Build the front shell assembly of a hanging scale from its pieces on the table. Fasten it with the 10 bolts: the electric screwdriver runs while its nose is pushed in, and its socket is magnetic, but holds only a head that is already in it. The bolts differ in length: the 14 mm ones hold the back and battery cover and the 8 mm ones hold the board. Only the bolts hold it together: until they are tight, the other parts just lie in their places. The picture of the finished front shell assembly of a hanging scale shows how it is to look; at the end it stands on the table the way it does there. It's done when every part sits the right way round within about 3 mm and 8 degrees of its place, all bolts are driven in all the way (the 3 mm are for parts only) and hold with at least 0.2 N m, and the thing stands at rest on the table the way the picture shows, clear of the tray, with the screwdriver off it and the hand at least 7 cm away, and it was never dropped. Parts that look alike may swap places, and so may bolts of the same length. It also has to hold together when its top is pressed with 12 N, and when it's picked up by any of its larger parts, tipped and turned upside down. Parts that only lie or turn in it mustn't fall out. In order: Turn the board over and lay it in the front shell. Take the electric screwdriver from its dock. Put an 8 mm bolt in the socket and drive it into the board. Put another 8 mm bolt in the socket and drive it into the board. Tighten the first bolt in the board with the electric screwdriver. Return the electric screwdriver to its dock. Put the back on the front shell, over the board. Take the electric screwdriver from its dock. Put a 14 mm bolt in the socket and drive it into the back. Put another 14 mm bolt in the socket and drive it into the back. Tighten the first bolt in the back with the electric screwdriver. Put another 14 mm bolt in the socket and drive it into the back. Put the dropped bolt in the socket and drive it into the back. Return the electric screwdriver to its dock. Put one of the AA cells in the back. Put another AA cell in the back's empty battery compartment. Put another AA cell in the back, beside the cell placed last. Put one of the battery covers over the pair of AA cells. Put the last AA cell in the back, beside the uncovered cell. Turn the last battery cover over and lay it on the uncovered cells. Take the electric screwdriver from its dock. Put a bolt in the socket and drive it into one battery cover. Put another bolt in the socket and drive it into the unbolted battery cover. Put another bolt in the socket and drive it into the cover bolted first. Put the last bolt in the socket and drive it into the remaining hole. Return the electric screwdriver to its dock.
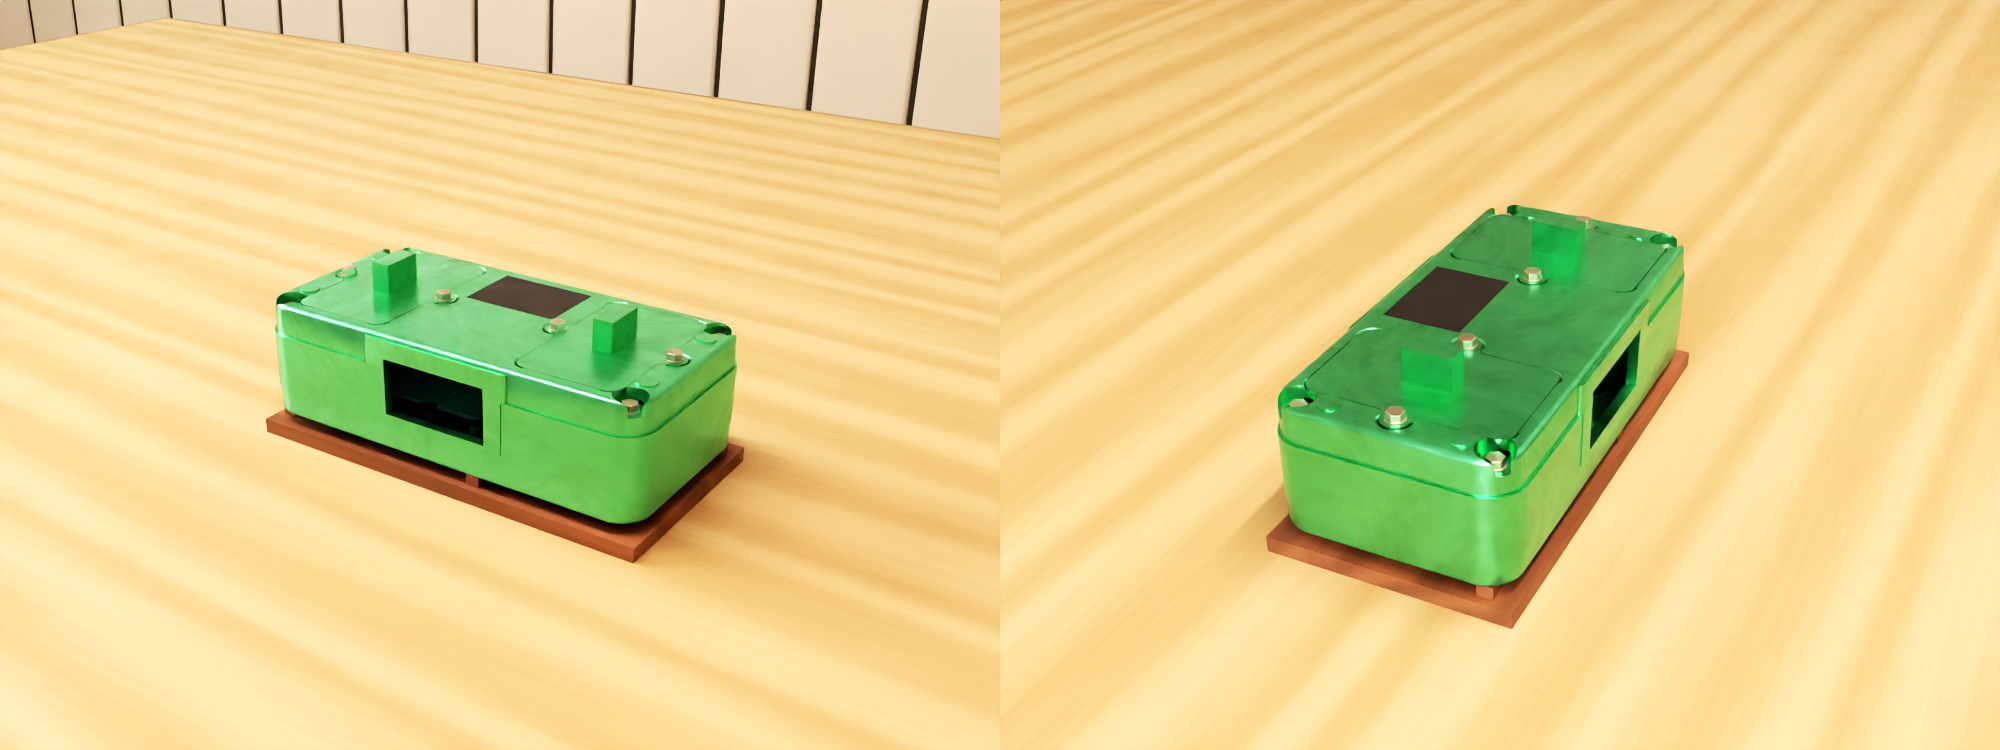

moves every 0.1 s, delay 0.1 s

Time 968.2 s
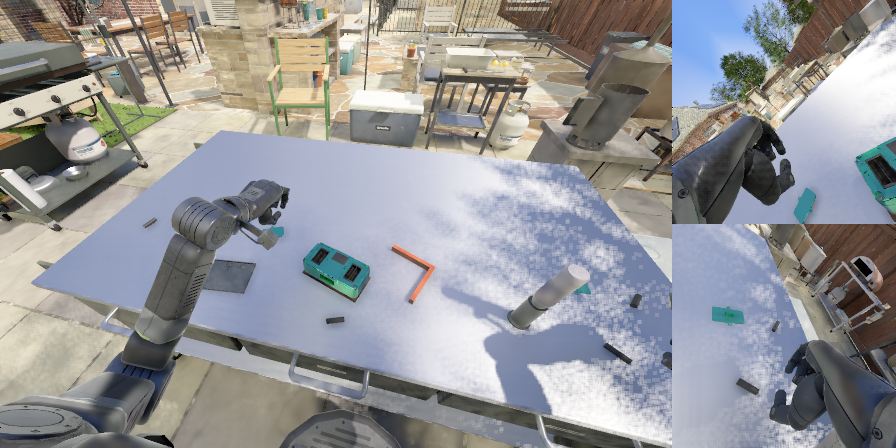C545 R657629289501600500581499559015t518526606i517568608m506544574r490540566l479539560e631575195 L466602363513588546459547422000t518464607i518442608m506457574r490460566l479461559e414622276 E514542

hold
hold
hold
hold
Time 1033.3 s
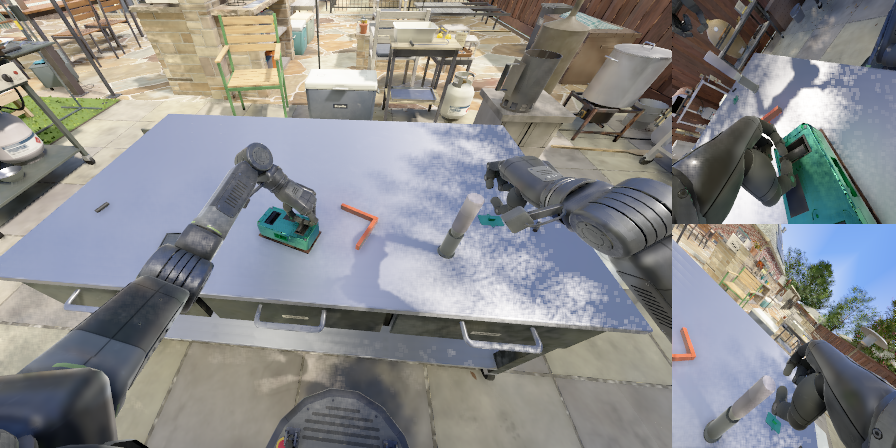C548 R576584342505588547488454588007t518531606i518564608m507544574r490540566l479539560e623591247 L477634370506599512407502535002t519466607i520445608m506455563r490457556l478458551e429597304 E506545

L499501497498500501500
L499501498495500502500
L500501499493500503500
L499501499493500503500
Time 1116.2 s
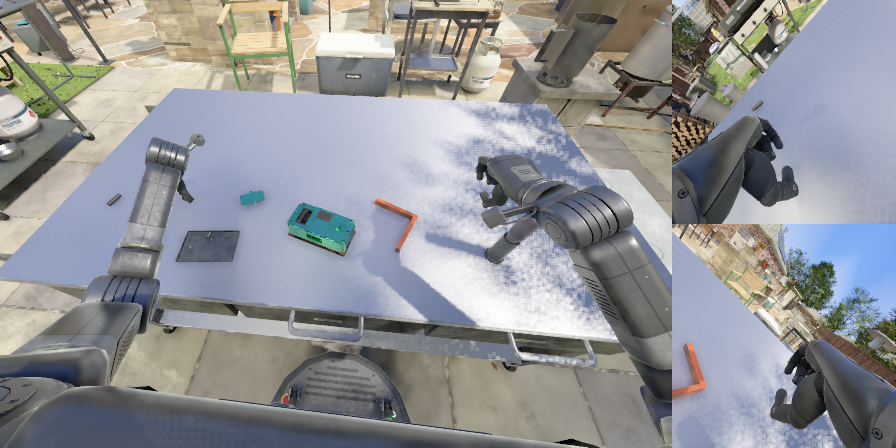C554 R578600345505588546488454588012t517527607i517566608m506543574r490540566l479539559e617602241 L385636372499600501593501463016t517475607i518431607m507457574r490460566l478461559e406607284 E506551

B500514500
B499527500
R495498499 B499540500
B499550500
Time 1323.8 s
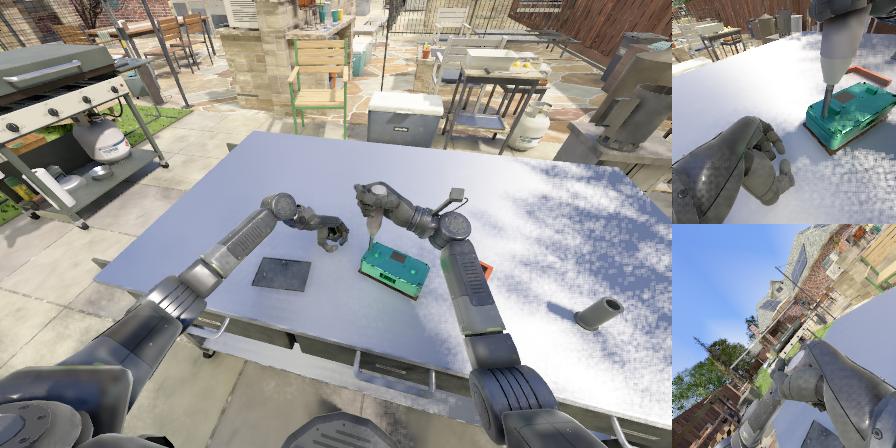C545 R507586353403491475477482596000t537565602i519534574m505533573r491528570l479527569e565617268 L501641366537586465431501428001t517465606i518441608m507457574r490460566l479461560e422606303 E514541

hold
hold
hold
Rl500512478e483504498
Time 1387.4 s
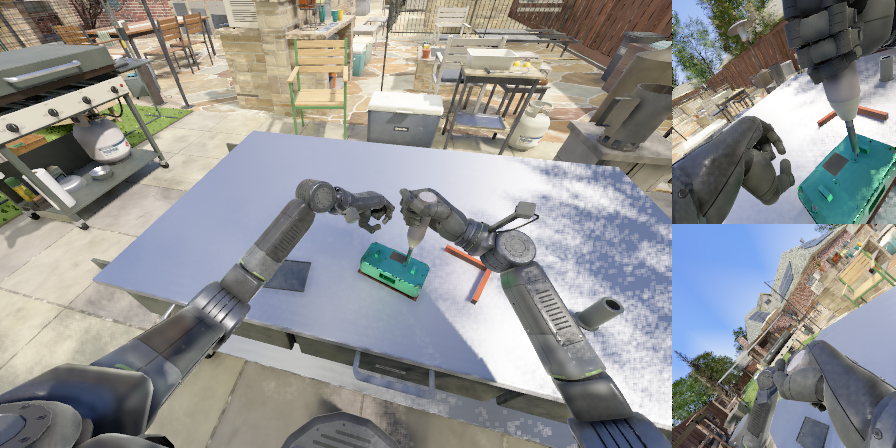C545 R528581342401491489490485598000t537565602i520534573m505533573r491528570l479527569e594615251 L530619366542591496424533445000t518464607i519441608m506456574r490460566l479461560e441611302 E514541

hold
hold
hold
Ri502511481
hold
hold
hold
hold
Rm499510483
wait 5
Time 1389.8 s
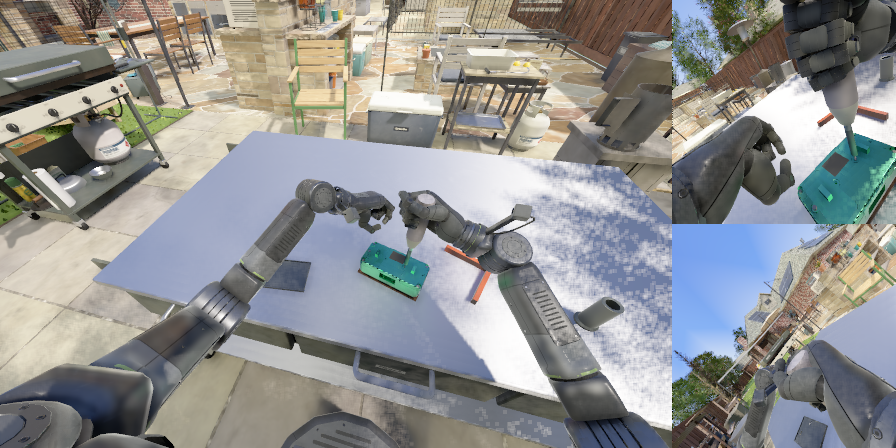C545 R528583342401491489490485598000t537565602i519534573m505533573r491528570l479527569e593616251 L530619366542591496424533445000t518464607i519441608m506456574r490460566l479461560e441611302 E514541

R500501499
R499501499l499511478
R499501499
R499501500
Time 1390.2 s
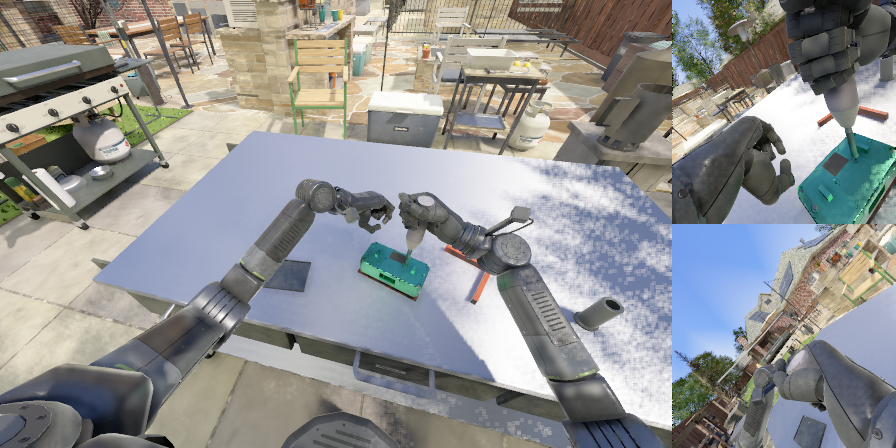C545 R528584342401491489490485598000t537565602i519534573m505533573r491528570l479527569e593616251 L530619366542591496424533445000t518464607i519441608m506456574r490460566l479461560e441611302 E514541

R499501500r499514481
R499500500
R499500499
hold
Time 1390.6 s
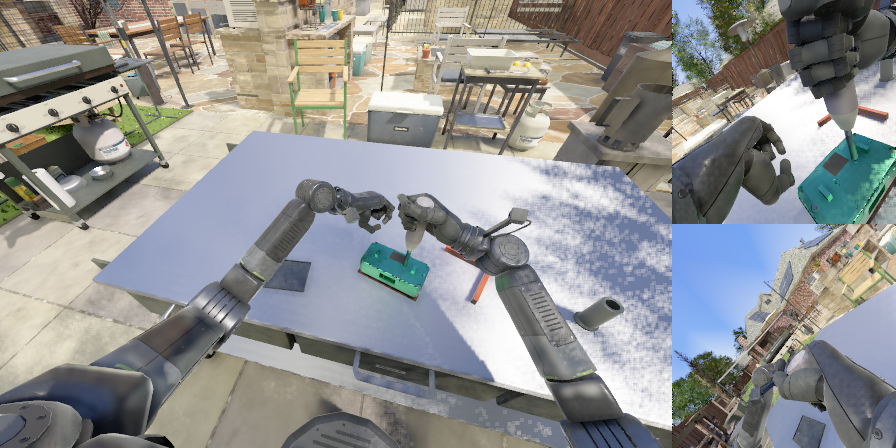C545 R528585343401491489490484598000t537565602i519534573m505533573r492528570l479527569e592617251 L530619366542591496424533445000t518464607i519441608m506456574r490460566l479461560e441611302 E514541

R499498499
R500498499
hold
Rl499512479
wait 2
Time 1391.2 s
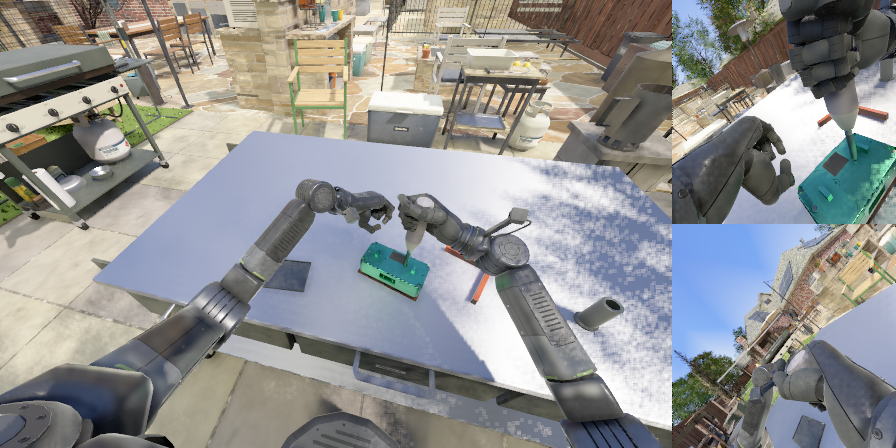C545 R528585343401491489490485598000t537565602i519534573m505533573r491528570l479527569e592617251 L530619366542591496424533445000t518464607i519441608m506456574r490460566l479461560e441611302 E514541

hold
hold
Rr498514480
R499499500
hold
R499500499l500512478
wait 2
R499499499
R500499498
Rl499512479
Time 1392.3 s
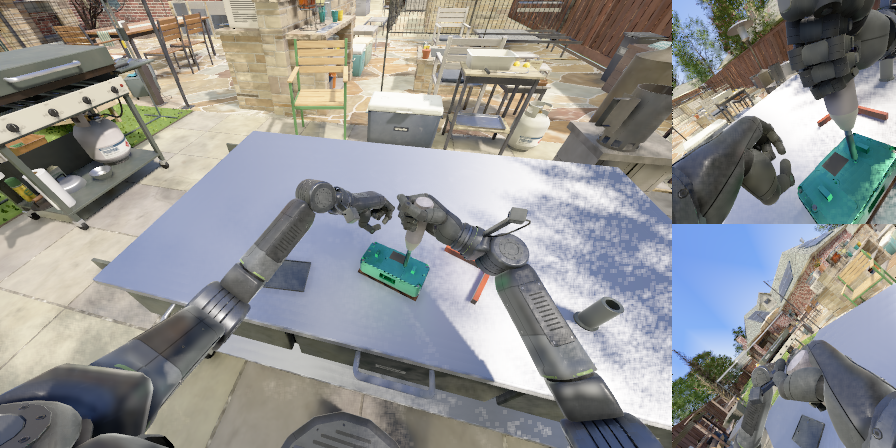C545 R528585343401491489490485598000t537565602i519534573m506533573r491528570l479527569e592617252 L530619366542591496424533445000t518464607i519441608m506456574r490460566l479461560e441611302 E514541

R501498499
hold
Rt497507496
hold
R500499500
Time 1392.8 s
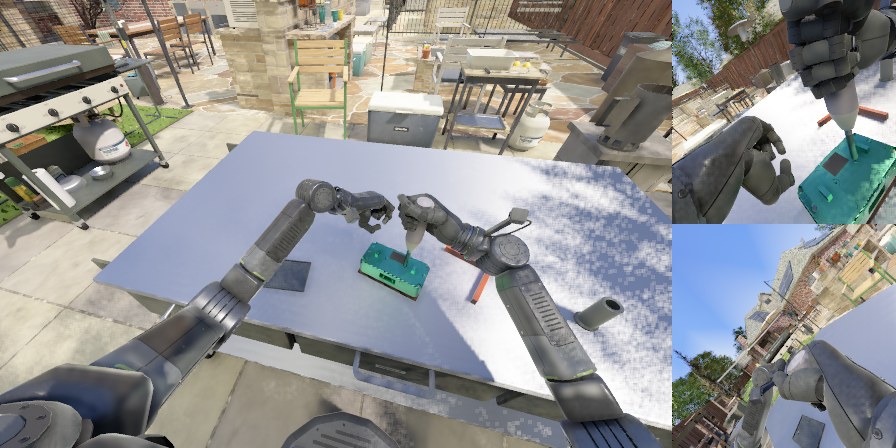C545 R528585343401491489490485598000t537565602i519534573m506533573r491528570l479527569e592617251 L530619366542591496424533445000t518464607i519441608m506456574r490460566l479461560e441611302 E514541

hold
R499499499
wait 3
R500498499
Rr498514481
Re473515500
hold
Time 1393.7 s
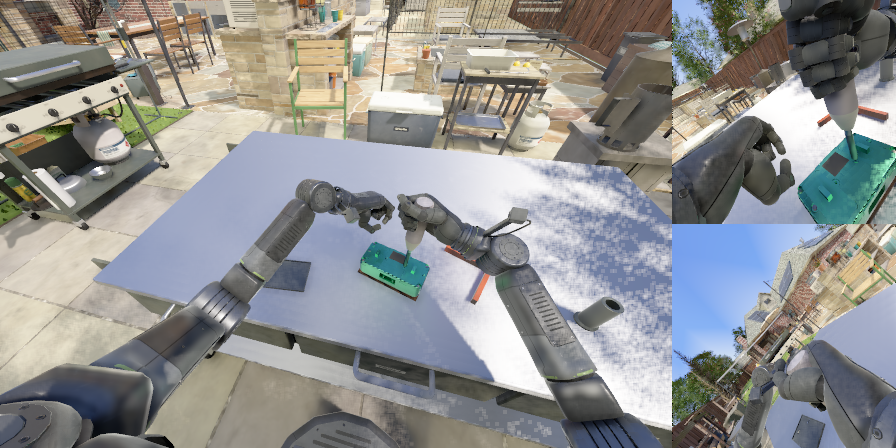C545 R528585343401491489490485598000t537565602i519534573m505533573r491528570l479527569e592617251 L530619366542591496424533445000t518464607i519441608m506456574r490460566l479461560e441611302 E514541

hold
hold
hold
hold
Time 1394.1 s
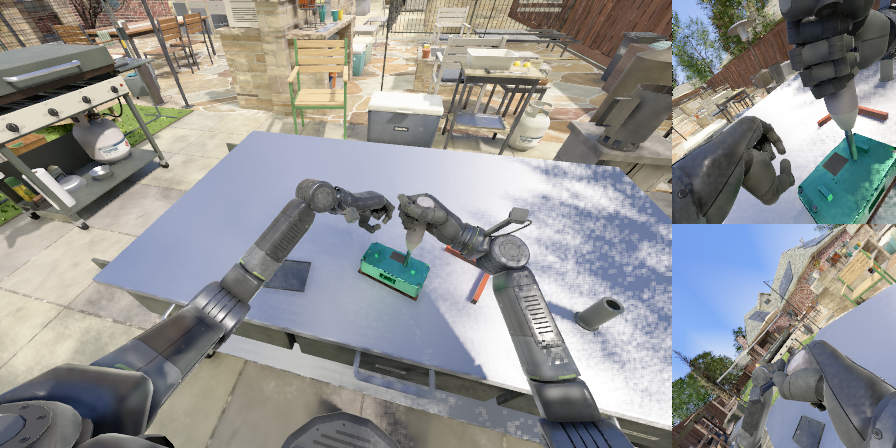C545 R528585343401491489490485598000t537565602i519534573m505533573r491528570l479527569e586621251 L530619366542591496424533445000t518464607i519441608m506456574r490460566l479461560e441611302 E514541

Rt497508495
Rl498512479
hold
hold
Rl499512479
Rm500510482
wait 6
Ri502511481
hold
Rl500512479
hold
Rm499510483
hold
Rl499512479
R499499499
R499502499t496507495
R499505499500500500500
R499507499
R500505500500500501500t497507496
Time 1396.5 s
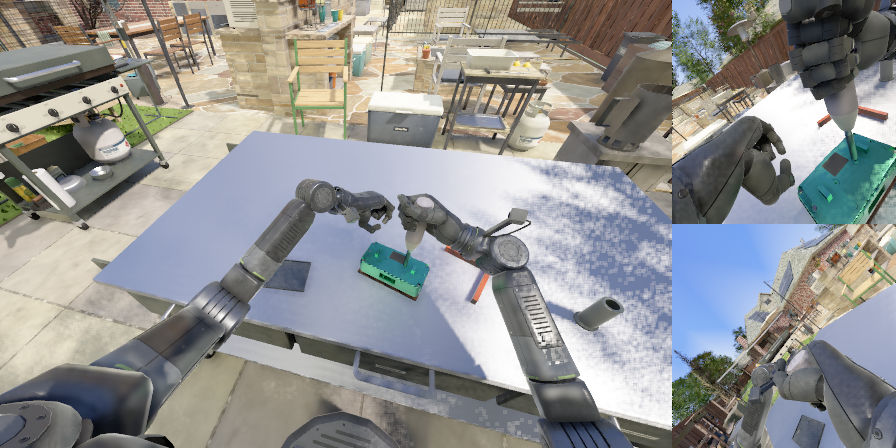C545 R528585343401491489490484598000t537566601i519534573m505533573r491528570l479527569e585621251 L530619366542591496424533445000t518464607i519441608m506456574r490460566l479461560e441611302 E514541

hold
Rt497507497
R499504499
R499504499500499502500
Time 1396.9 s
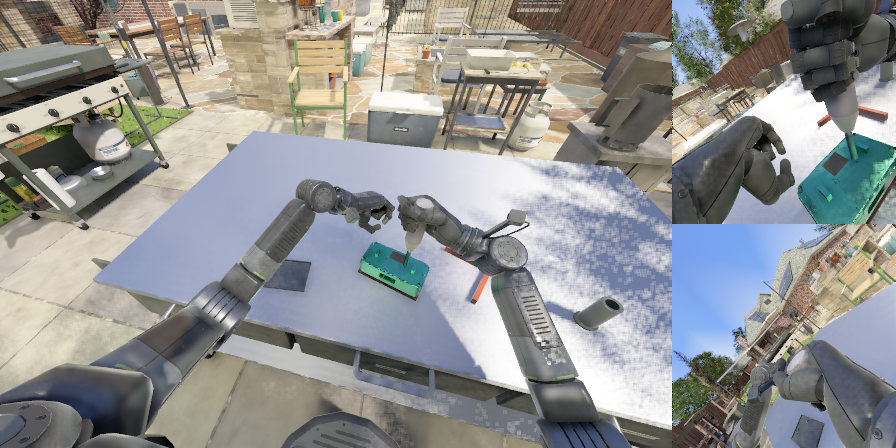C545 R528586343401491489491485598000t537565601i519534573m505533573r491528570l479527569e585621252 L530619367542591496424533445000t518464607i519441608m506456574r490460566l479461560e441611303 E514541

hold
R500503499r498514480
hold
Rm500510482
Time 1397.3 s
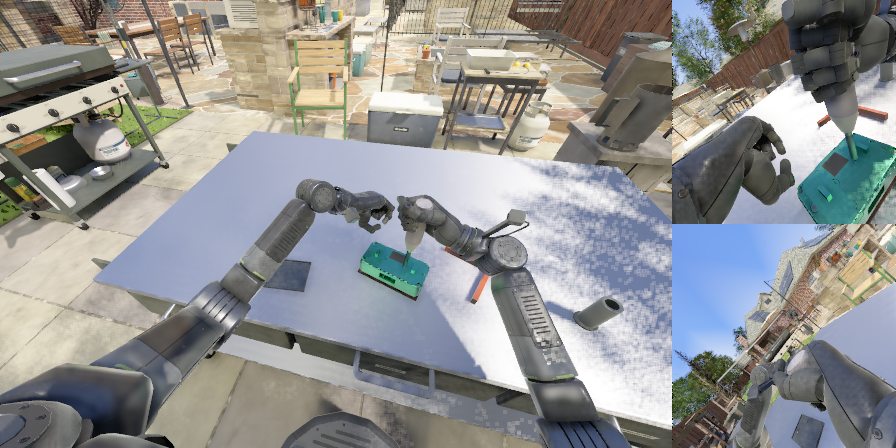C545 R528586343401491488490485598000t537565602i519534573m505533573r491528570l479527569e585621252 L530619367542591496424533445000t518464607i519441608m506456574r490460566l479461560e441611303 E514541

hold
R499503499
hold
hold
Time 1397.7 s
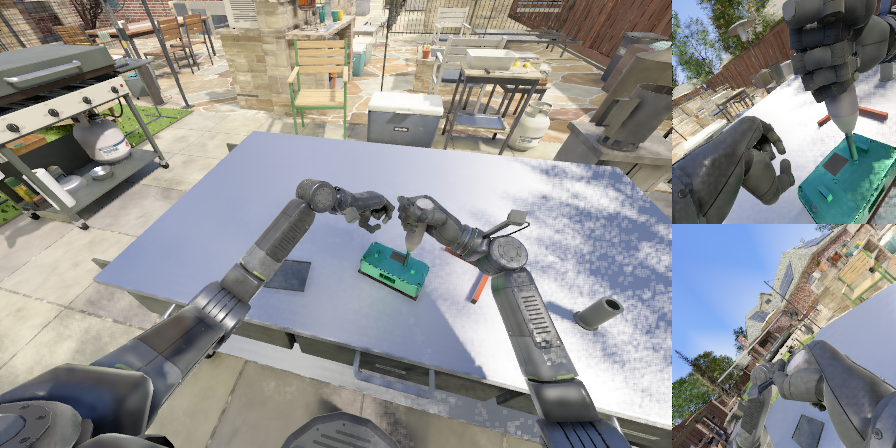C545 R528586343401491488490484598000t537565602i519534573m506533573r491528570l479527569e585621252 L530619367542591496424533445000t518464607i519441608m506456574r490460566l479461560e441611302 E514541

R499504499t497508495
hold
Rl498512479
Ri502511480
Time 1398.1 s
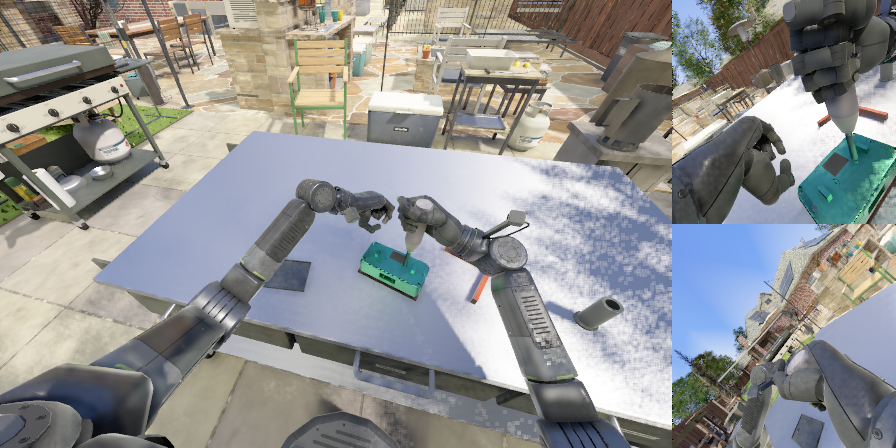C545 R528586343401491488490484598000t537565602i519534573m506533573r491528570l479527569e585621252 L530619367542591496424533445000t518464607i519441608m506456574r490460566l479461560e441611303 E514541

hold
hold
Rl499512479e477510499
hold
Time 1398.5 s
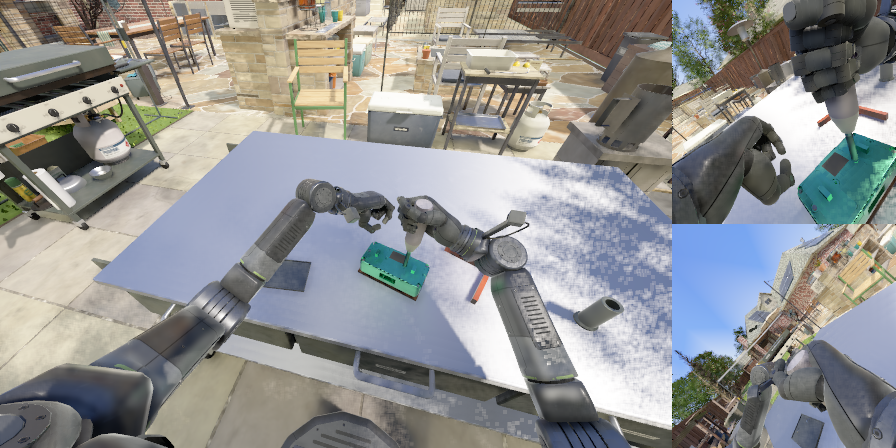C545 R528586343401491488490484598000t537565602i519534573m506533573r491528570l479527569e585621251 L530619367542591496424533445000t518464607i519441608m506456574r490460566l479461560e441611303 E514541

R499503500
hold
R499504499t497508495
R499504499
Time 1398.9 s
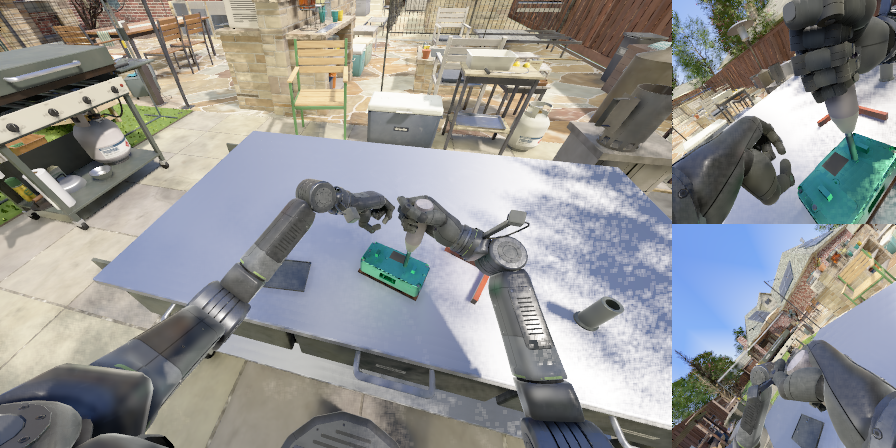C545 R528586343401491488490485598000t537565602i519534573m506533573r491528570l479527569e580623252 L530619367542591496424533445000t518464607i519441608m506456574r490460566l479461560e442611303 E514541

hold
Rl499512479
hold
R499504499
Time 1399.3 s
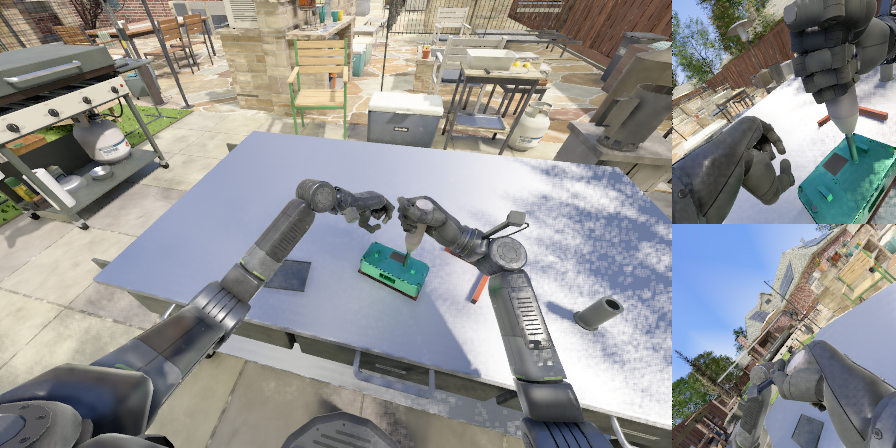C545 R528586343401491488490484598000t537565602i519534573m506533573r491528570l479527569e580623252 L530619367542591496424533445000t518464607i519441608m506456574r490460566l479461560e441611303 E514541

hold
hold
R499504500m499510483
hold
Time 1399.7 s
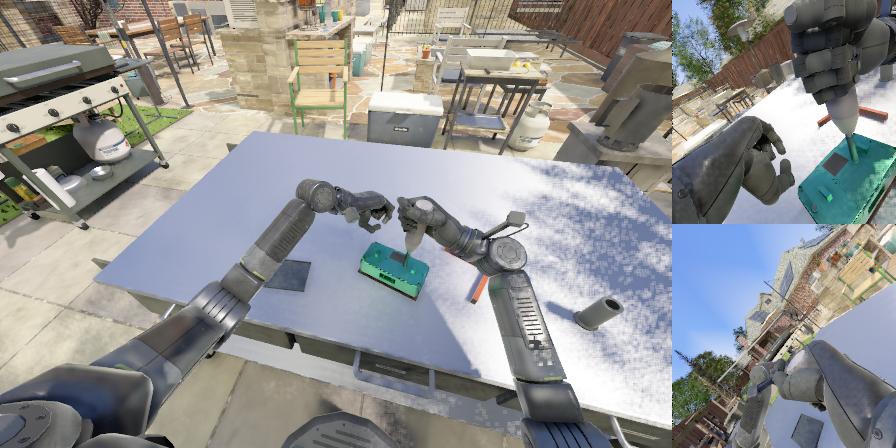C545 R528587343401491488490484598000t537565602i519534573m506533573r491528570l479527569e580623252 L530619367542591496424533445000t518464607i519441608m506456574r490460566l479461560e441611303 E514541

hold
hold
Rl500512479
R499504499
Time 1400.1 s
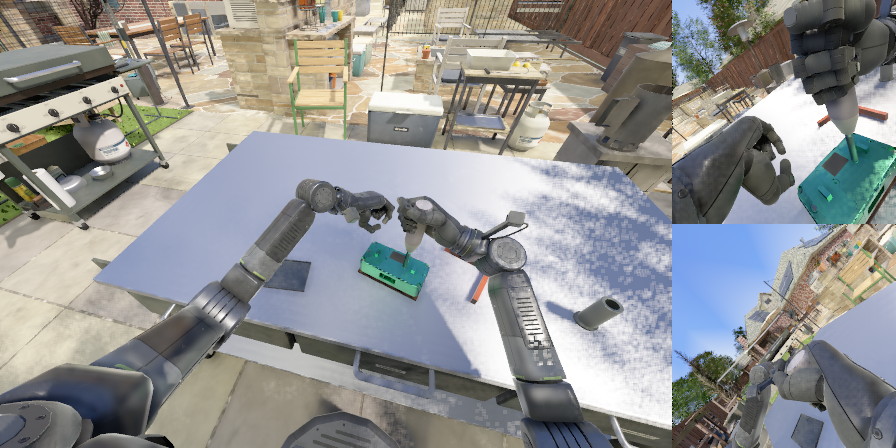C545 R528587343401491488490485598000t537565602i519534573m505533573r491528570l479527569e580623252 L530619367542591496424533445000t518464607i519441608m506456574r490460566l479461560e441611303 E514541

Rm500510483
Rl499512479
Rt497508494
hold
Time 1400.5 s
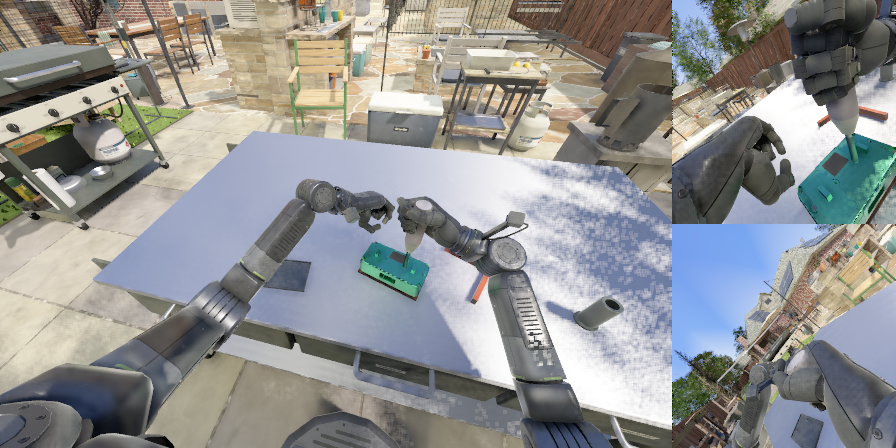C545 R528587343401491488490484598000t537565602i519534573m506533573r491528570l479527569e580623252 L530619367542591496424533445000t518464607i519441608m506456574r490460566l479461560e441611303 E514541

R499504500
hold
R499504499t497507496
hold
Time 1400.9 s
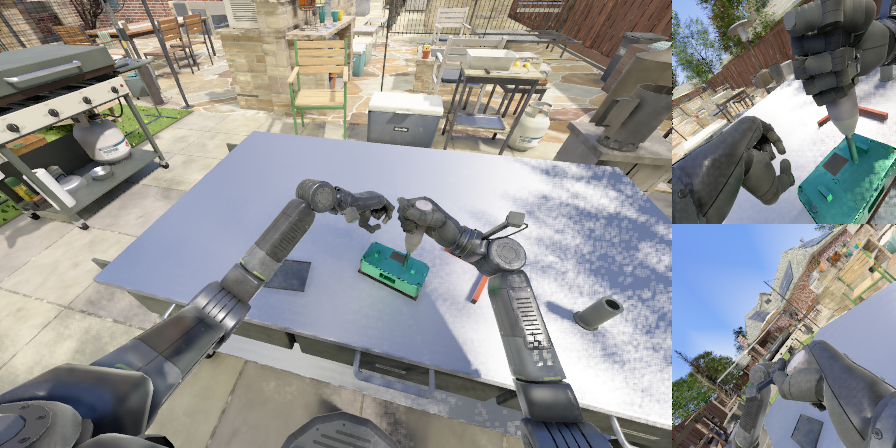C545 R528587343401491488490485598000t537566601i519534573m506533573r491528570l479527569e580623252 L530619367542591496424533445000t518464607i519441608m506456574r490460566l479461560e441611303 E514541

hold
hold
R499504500
Rt497507496
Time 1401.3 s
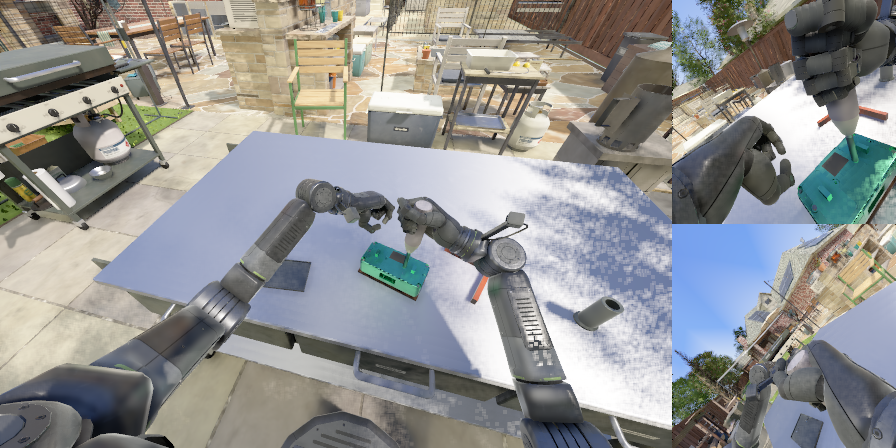C545 R528587343401491488490484598000t537566601i519534573m506533573r491528570l479527569e580623252 L530619367542591496424533445000t518464607i519441608m506456574r490460566l479461560e441611303 E514541

R500504500r498515481
Rt497507497
hold
Rl498512479
hold
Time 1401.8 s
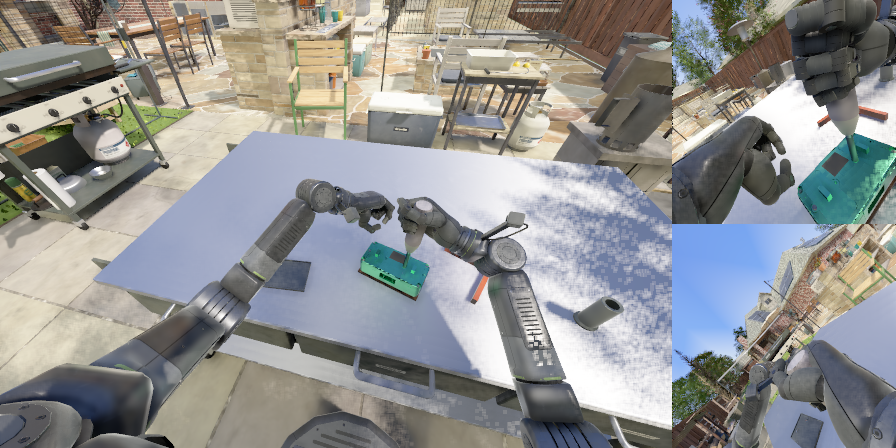C545 R528587343401491488490484598000t537565602i519534573m506533573r491528570l479527569e580623252 L530619367542591496424533445000t518464607i519441608m506456574r490460566l479461560e441611303 E514541

Rt496508495
hold
Re477508499
Rl499512479
R499504500500500501500
R499502500e502500498
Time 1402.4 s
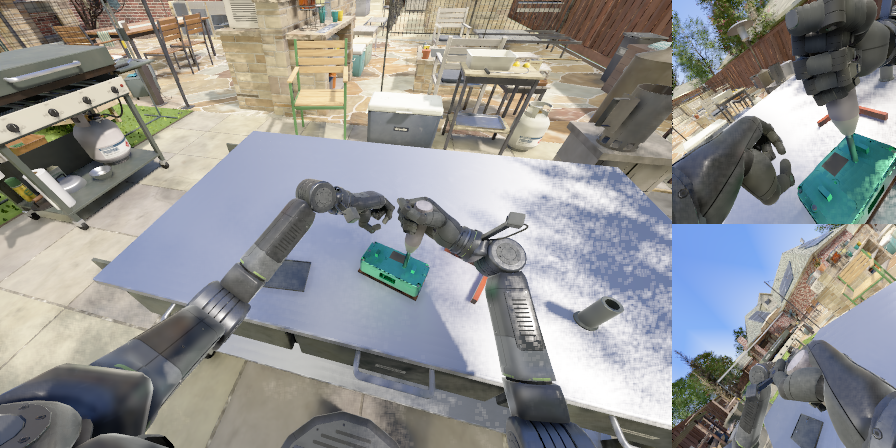C545 R528587343401491489490484598000t537565602i519534573m506533573r491528570l479527569e575625252 L530619367542591496424533445000t518464607i519441608m506456574r490460566l479461560e442611303 E514541

R500500500500500501500m499510483
R502498503499500502500e508496501
R505498507496500503500t497508495
R509498513492500505500
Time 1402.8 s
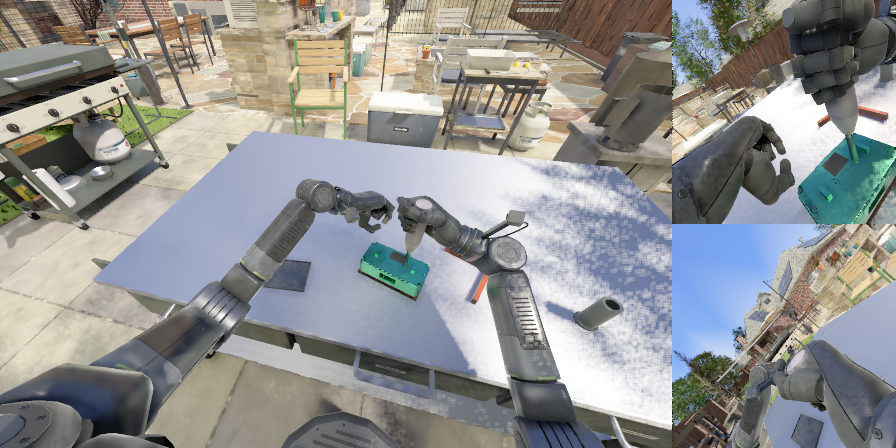C545 R529586344401490489490486599000t537565602i519534573m505533573r491528570l479527569e577624252 L530619367542591496424533445000t518464607i519441608m506456574r490460566l479461560e441611303 E514541

R511499517490500507500
R513500520489500508500e504492512
R513501520488500508500e509490511
R514502520488500508500e511489511
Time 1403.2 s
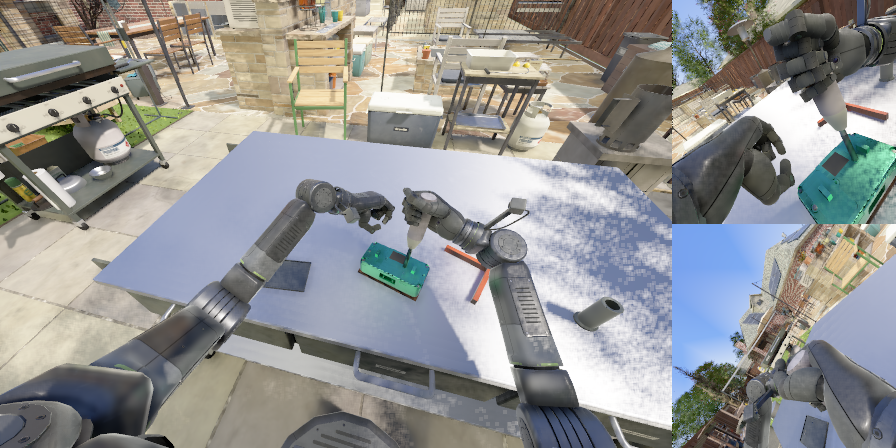C545 R533585351403480491491500600000t537565602i519534573m505533573r491528570l479527569e579621256 L530619367542591496424533445000t518464607i519441608m506456574r490460566l479461560e441611302 E514541

R512502517490500507500
R509502512493500505500
R504501507496500503500
hold
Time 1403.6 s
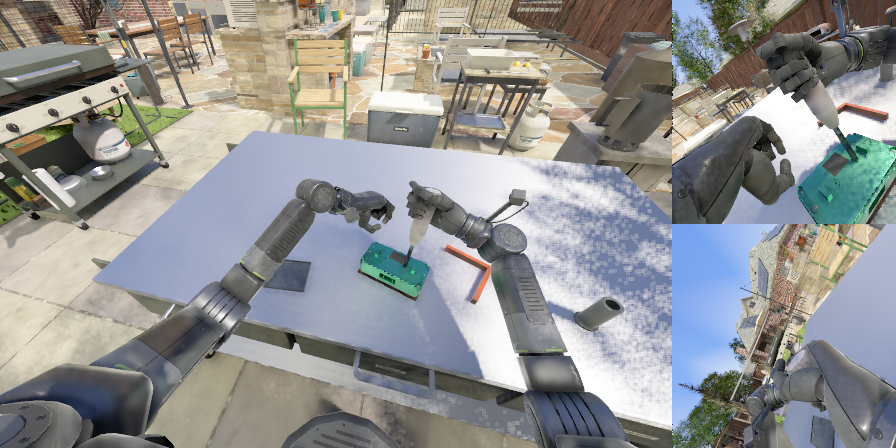C545 R538586357405470495491512599000t537565602i519534573m505533573r491528570l479527569e582617259 L530619366542591496424533445000t518464607i519441608m506456574r490460566l479461560e441611302 E514541

R500500500
hold
Rr499514481
Rl500512479
Rm500510483
hold
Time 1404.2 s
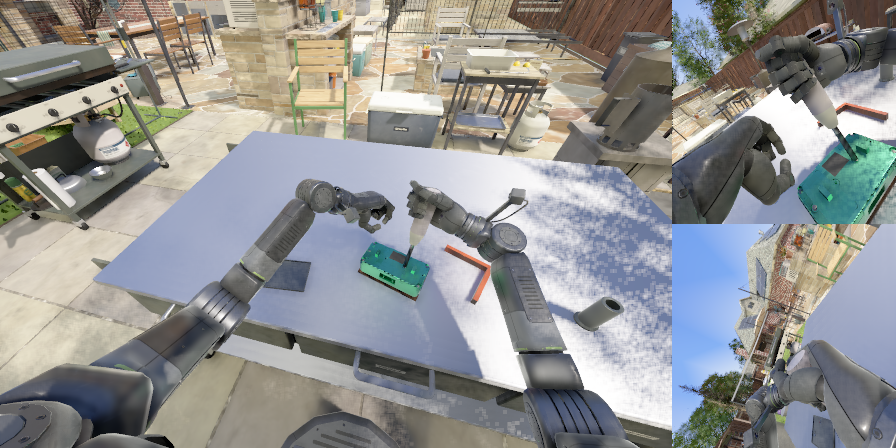C545 R538586358405469495490514599000t537565602i519534573m505533573r492528570l479527569e582617260 L530619366542591496424533445000t518464607i519441608m506456574r490460566l479461560e441611302 E514541

hold
R500498499l499512479
hold
Rr498514481
R500497500
hold
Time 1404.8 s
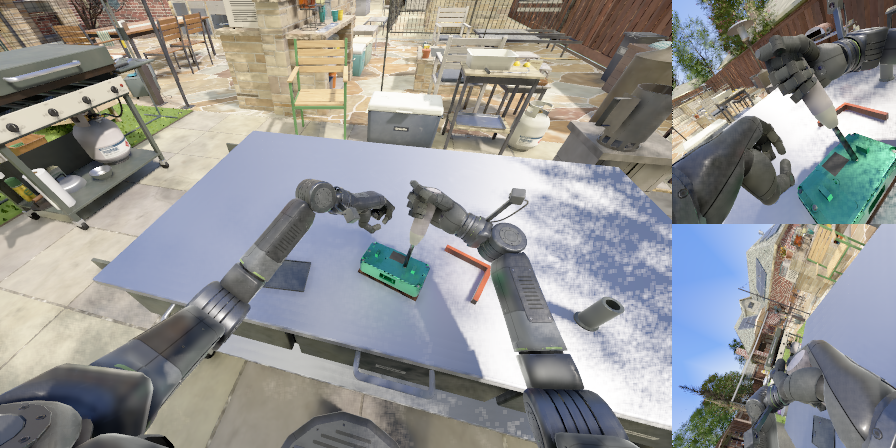C545 R538586358405469495490514599000t537565602i519534573m506533573r492528570l479527569e582617260 L530619366542591496424533445000t518464607i519441608m506456574r490460566l479461560e441611302 E514541

R499496499
R499496499
R499496499
R500496499
R500496499
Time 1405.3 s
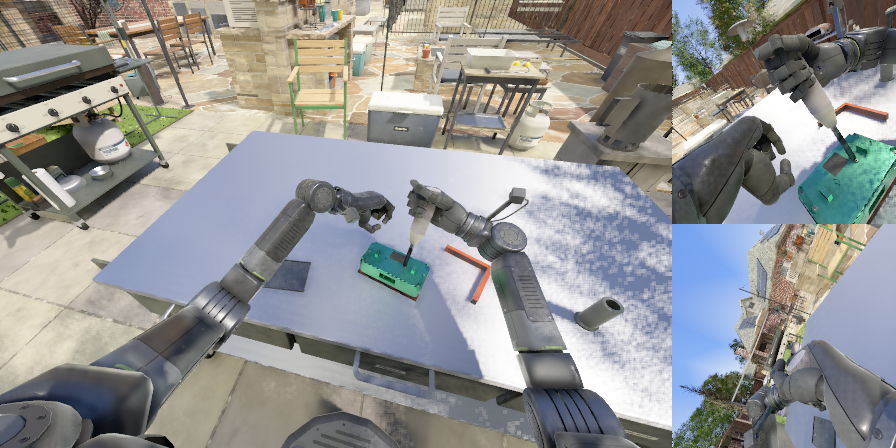C545 R538585358405469495490513599000t537565602i519534573m506533573r492528570l479527569e582617260 L530619366542591496424533445000t518464607i519441608m506456574r490460566l479461560e441611302 E514541

R500496499
Rl498512479
R499497499
R499497499
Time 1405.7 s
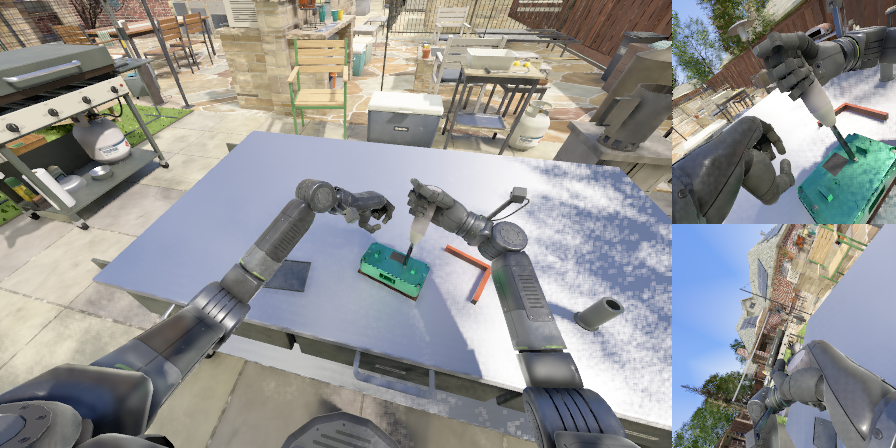C545 R538585358405469495490513599000t537565602i519534573m506533573r491528570l479527569e582617260 L530619366542591496424533445000t518464607i519441608m506456574r490460566l479461560e441611302 E514541

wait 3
Rl499512479
Rr498514480
R500498499499500499500
hold
hold
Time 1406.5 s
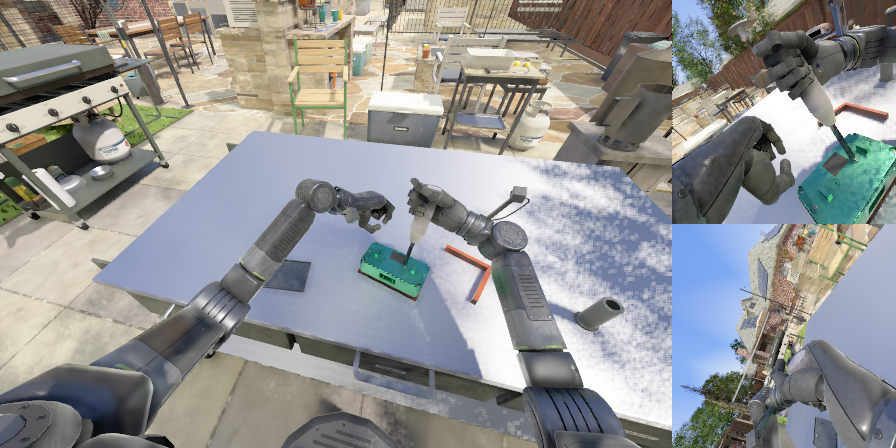C545 R538585358405469495490513599000t537565602i519534573m506533573r491528570l479527569e582617260 L530619366542591496424533445000t518464607i519441608m506456574r490460566l479461560e441611302 E514541

hold
hold
hold
hold
hold
Rl500512479
hold
hold
hold
hold
Rl499512479
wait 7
Rm499510483
hold
Rr498514481
hold
hold
hold
Rl498511479
Ri502511481
Rt498508495
hold
Rl499512479
hold
hold
Rl499512479
Rt497508495m500510482
hold
hold
Rl500512479
hold
hold
hold
Rt496508495
hold
hold
Rm500510483l499512479
Rr499514480
hold
hold
hold
hold
R499497499 L498499499
R500495499 L494500498500499501500
R500492500 L487501497500497502500
R501488501 L475503495499494503500
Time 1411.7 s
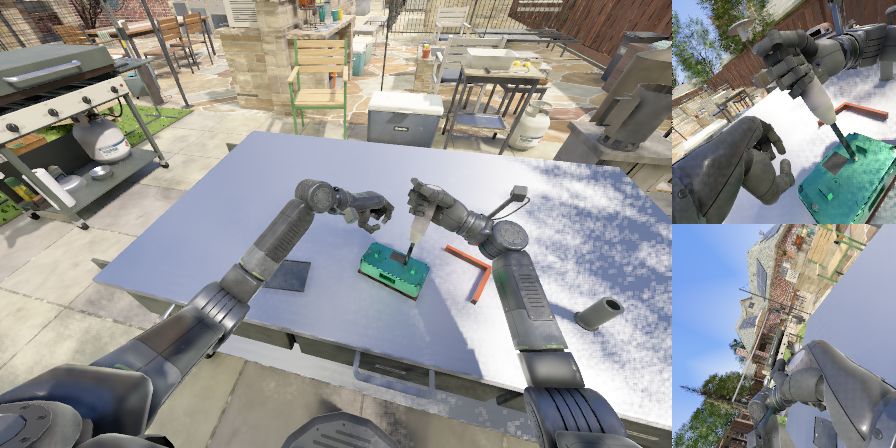C545 R538584358405469495490513599000t537565602i519534573m506533573r492528570l479527569e582616260 L529619366542591496424533445000t518464607i519441608m506456574r490460566l479461560e440611302 E514541

R501483503t497508495 L464505493498491505500
R498477503501500498500 L455506491498489506500
R493473503503499497500l498511479 L450507491498488507500
R489469503504499496500 L448508491497487508500
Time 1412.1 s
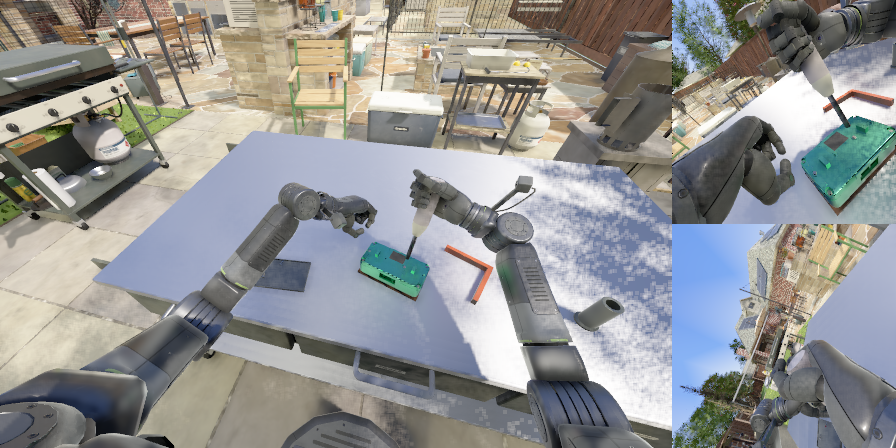C545 R539580359405469495490513599000t537565602i519534573m506533573r492528570l479527569e584614262 L518621365537593499428528437000t518464607i519441608m506456574r490460566l479461560e431614298 E514541

R486467503504499495500r498514481e505484515 L449508490497487508500
R486464503504499494500i502511480 L448508490497487508500
R486465503504499494500l499512479 L448508489498487508500
R486465503504499494500 L448508491498487508500
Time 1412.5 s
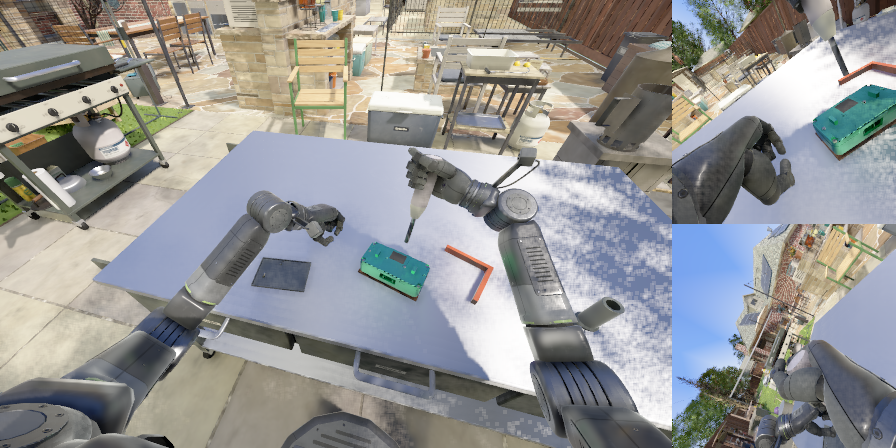C545 R534566361403476491489508599000t537565602i519534573m506533573r491528570l479527569e585608268 L495625361526596502439518423000t518464607i519441608m506456574r490460566l479461560e417615290 E514541

R486465502505499494500 L448509491498487508500
R488465502505499495500l499512479 L449508491497488508500
R488467503504499495500 L448508490497487508500
R488469502504499495500 L446508491497487508500
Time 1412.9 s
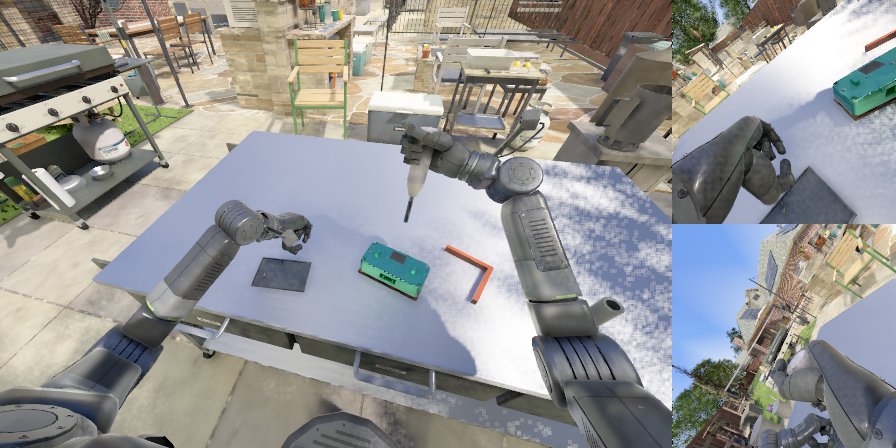C545 R528553362402483489488502599000t537565602i519534573m506533573r491528570l479527569e586601275 L474629358516599503453510412000t518464607i519441608m506456574r490460566l479461560e405614282 E514541

R489471501504499495500 L447508492498487508500
R492476501503499496500 L453507493498489507500e480493482
R494481501502499497500 L461506493498490506500
R497487500502500497500 L472504495498493505500
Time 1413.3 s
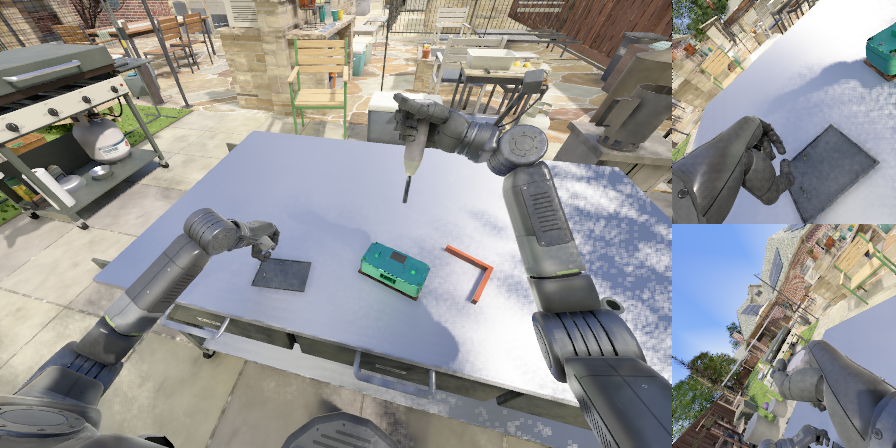C545 R524544364402489486487499599000t537565602i519534573m506533573r491528570l479527569e585593281 L454632356506600502467504406000t518464607i519441608m506456574r490460566l479461560e394610274 E514541

R498490499l500512479 L483501497499496503500
L493499498500498502500
L498499499
hold
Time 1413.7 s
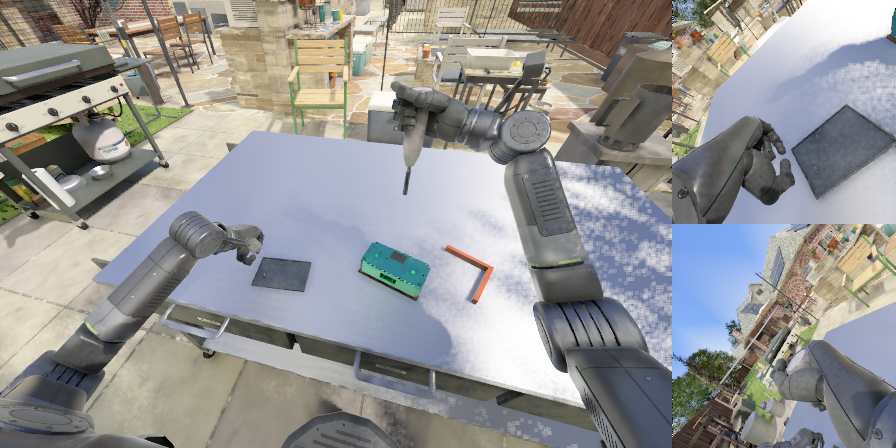C545 R522539364401491486486497599000t537565602i519534573m506533573r491528570l479527569e585590283 L444634354501600500475500403000t518464607i519441608m506456574r490460566l479461560e391609271 E514541

Rm499510483
hold
Rl499512479
hold
hold
hold
hold
hold
Rl499511479
Rr498514480
hold
hold
Rm500510483
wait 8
Rt498508495
hold
hold
hold
hold
hold
hold
hold
Rt497509495
hold
hold
hold
hold
hold
Rt496508495
hold
hold
hold
Rl499512478
Rr499514481
hold
hold
hold
hold
hold
Ri503511481 L501499498500499500500t499503500i499497500
L502499499501498500500
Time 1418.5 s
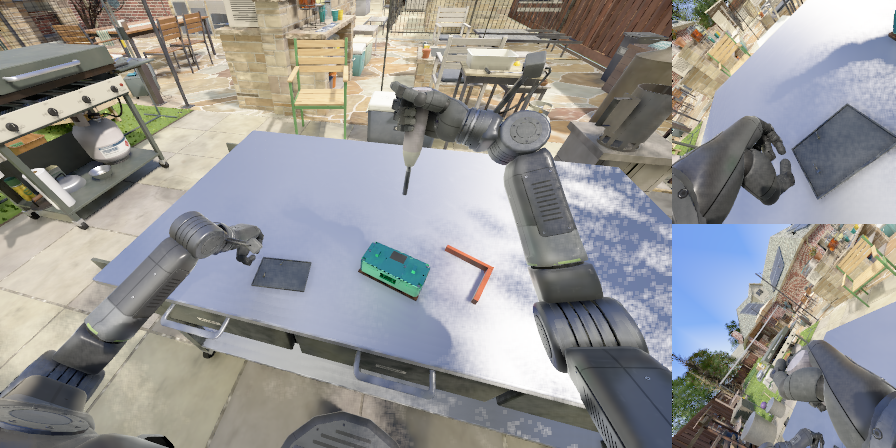C545 R522539364401491486486497599000t537565602i519534573m505533573r492528570l479527569e585590283 L443634354500600500475500403000t518464607i519441608m506456574r490460566l479461560e391609271 E514541

L505500499501494500500t500503500
Rt497508495 L507501500502490500500
Rl500512478 L509503500503486500500
L511505501504482501500
